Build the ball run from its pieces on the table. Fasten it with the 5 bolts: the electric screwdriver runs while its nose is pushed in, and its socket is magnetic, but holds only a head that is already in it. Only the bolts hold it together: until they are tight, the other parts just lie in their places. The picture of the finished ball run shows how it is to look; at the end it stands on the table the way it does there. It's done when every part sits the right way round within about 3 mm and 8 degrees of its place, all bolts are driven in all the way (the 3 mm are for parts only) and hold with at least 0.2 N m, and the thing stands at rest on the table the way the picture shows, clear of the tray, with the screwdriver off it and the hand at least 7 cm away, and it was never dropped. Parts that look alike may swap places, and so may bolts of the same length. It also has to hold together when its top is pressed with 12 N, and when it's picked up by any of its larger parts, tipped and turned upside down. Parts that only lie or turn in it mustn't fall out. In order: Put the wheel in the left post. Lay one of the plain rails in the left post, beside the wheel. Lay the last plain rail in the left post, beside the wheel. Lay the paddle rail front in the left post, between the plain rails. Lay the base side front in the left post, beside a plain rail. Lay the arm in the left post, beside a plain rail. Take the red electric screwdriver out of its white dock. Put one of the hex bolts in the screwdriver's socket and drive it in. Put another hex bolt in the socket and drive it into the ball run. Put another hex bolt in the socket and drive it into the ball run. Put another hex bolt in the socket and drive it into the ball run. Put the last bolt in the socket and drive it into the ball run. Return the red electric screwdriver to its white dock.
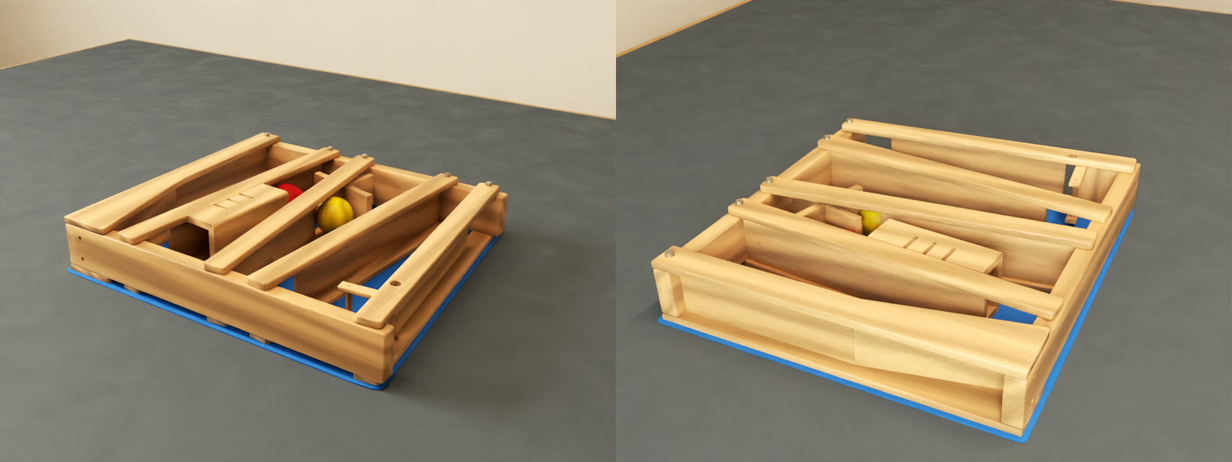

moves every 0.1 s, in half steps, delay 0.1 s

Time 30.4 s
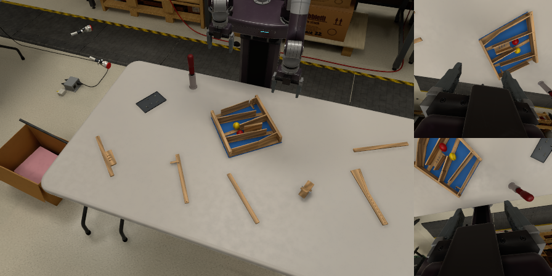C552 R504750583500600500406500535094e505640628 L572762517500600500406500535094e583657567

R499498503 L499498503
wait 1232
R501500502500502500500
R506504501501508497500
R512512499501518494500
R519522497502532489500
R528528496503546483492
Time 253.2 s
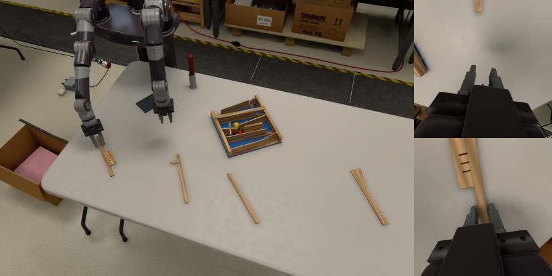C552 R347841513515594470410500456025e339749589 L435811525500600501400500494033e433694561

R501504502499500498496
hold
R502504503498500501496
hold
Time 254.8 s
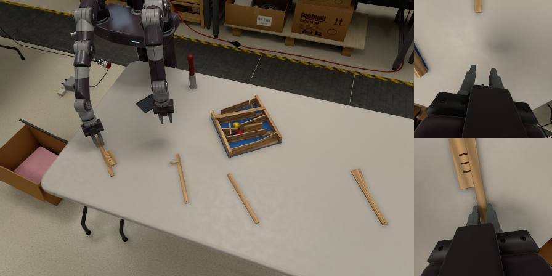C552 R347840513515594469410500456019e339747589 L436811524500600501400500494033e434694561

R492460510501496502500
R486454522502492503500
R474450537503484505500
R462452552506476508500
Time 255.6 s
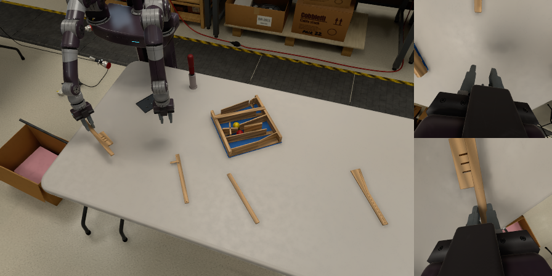C552 R333823532515597478429495430019e331720595 L435811525500600501400500494033e434694561

R442478587510462508500
R443478588509462506500
R442478589508460502500
R443480588509460499500
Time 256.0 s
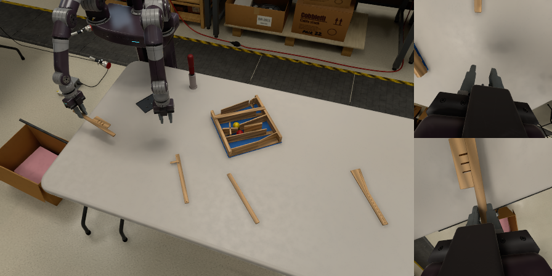C552 R322819548515598487449497414019e326712600 L435811525500600501400500494033e434694561

R443482588509460499500
R443484588506460498500
R446484589504460495500
R447486590504462492500
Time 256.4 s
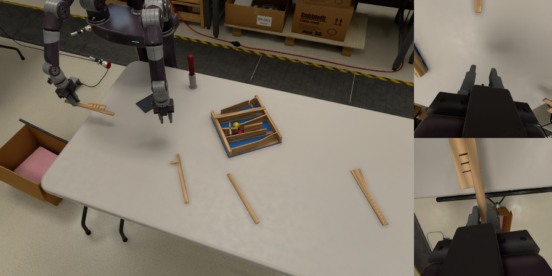C552 R309815569520598497481501402019e315704610 L435811525500600501400500494033e434694561

R450488591502462489500e462494540
R452494590501460487500
R456496582501464487500
R465498569499470488500
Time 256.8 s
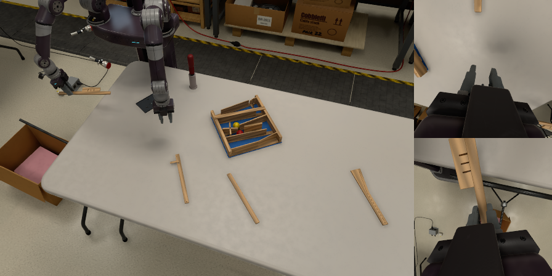C552 R299814588529596504509502400019e307703619 L435811525500600501400500494033e434694561

R473502554498476489500
R484502534497484492500
R492500517499490496500
R497498509
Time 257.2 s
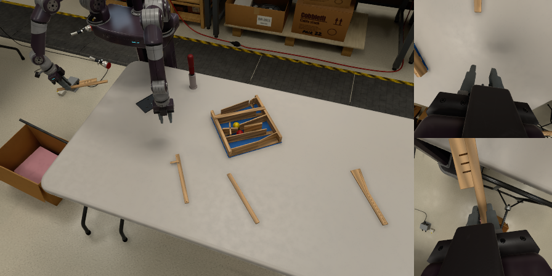C552 R295814596534594507522499402019e302704622 L435811525500600501400500494033e434694561

hold
R499498503
hold
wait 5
B500503500
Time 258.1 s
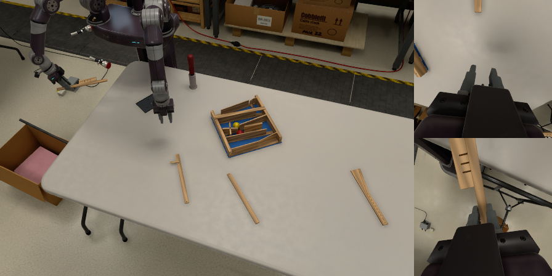C552 R294814596534594507522500403019e302704622 L435811525500600501400500494033e434694561

B500508500
B500513500
B500519500
B501524500
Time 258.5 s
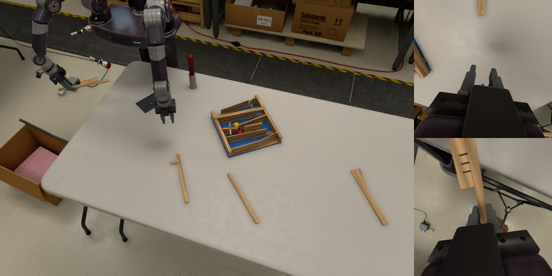C552 R299814594534594507522499403019e307704620 L440811523500600501400500494033e439694559

B501528500
B500532500
B500537500
R502498503 B501542500
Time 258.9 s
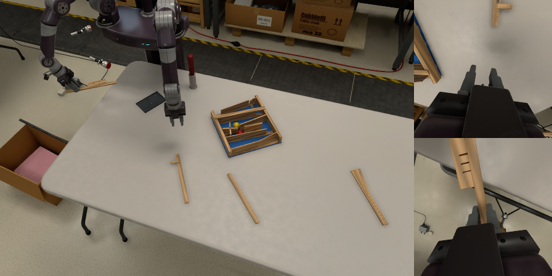C552 R312814590534594507522500403019e320704616 L453811518500600501400500494033e452694555

B501546500
B500549500
B500553500
B501557500
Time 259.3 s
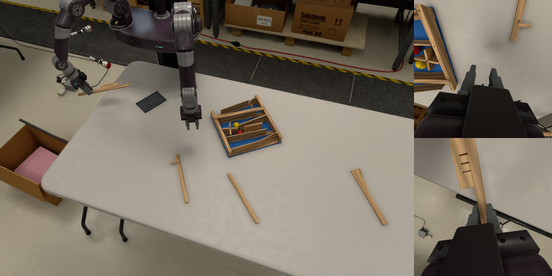C552 R333814583534594507522500403019e341704609 L474811511500600501400500494033e472694548

B501560500
B501562500
B501565500
B501567500
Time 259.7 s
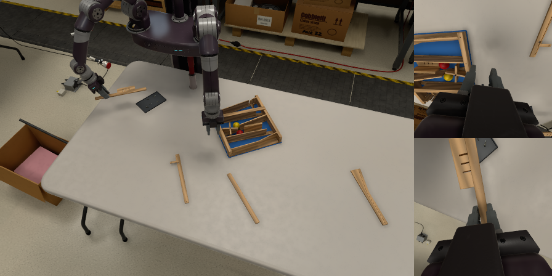C552 R359814573534594507522500403019e366704599 L499811502500600501400500494033e498694538

B501569500
B501571500
B500573500
B500573500
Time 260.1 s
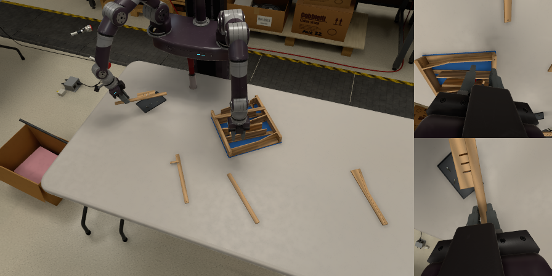C552 R388814563534594507522500403019e396704589 L529811492500600501400500494033e527694528

B501574500
B501574500
B501575500
B501574500
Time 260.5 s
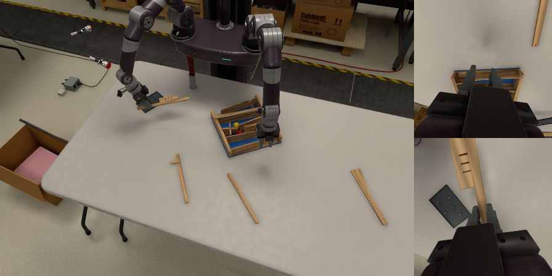C552 R419814552534594507522500403019e426704578 L560811481500600501400500494033e558694517

B501573500
B501572500
B501571500
B501568500
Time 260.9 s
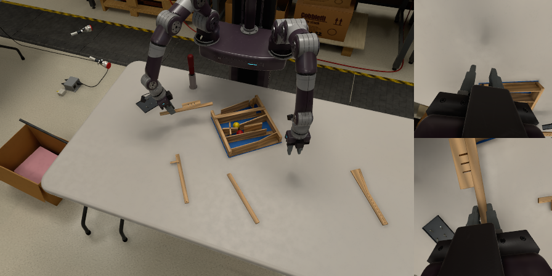C552 R445814543534594507522500403019e449704570 L586811472500600501400500494033e581694509

B501567500
B501564500
B500562500
B500559500
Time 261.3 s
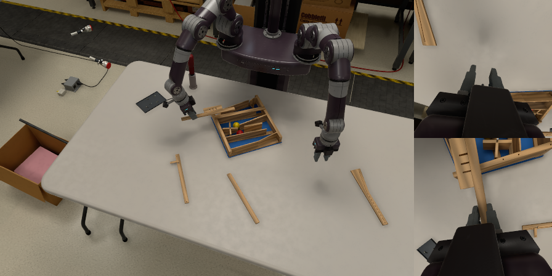C552 R472814533534594507522500403019e477704560 L613811462500600501400500494033e608694499

B501555500
B501551500
B500547500
B500544500
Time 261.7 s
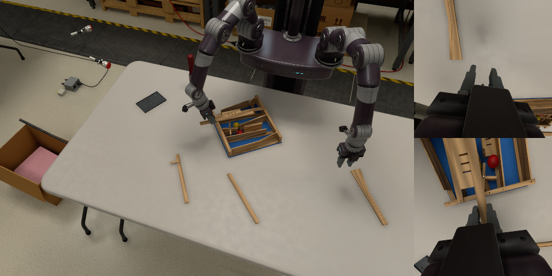C552 R497814524534594508522500403019e505704551 L638811453500600501400500494033e636694490

B501540500
B501535500
B500530500
B500526500
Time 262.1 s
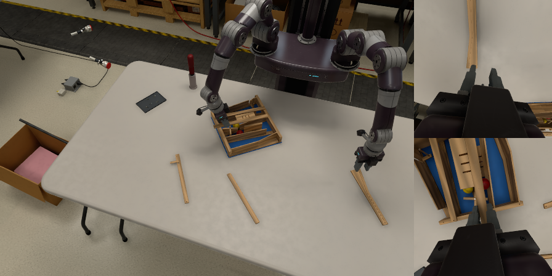C552 R512814519534594508522500403019e520704545 L653811448500600501400500494033e651694485

B501521500
B501516500
B500511500
B500506500
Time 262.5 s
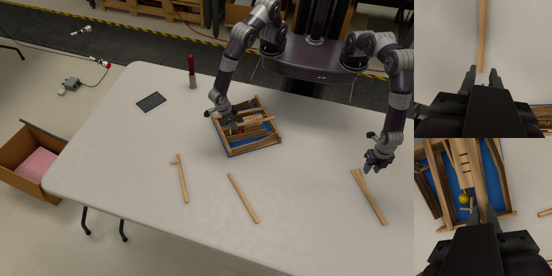C552 R519814517534594507522500403019e526704543 L660811445500600501400500494033e657694482

hold
hold
hold
hold
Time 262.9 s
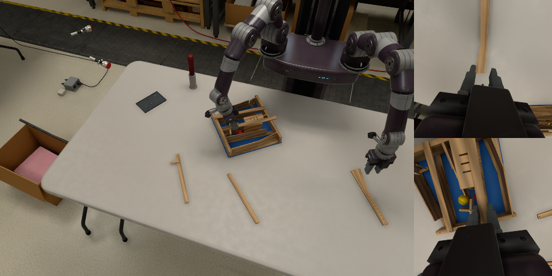C552 R519814517534594507522500403019e527704543 L660811445500600501400500494033e658694482

hold
hold
hold
hold
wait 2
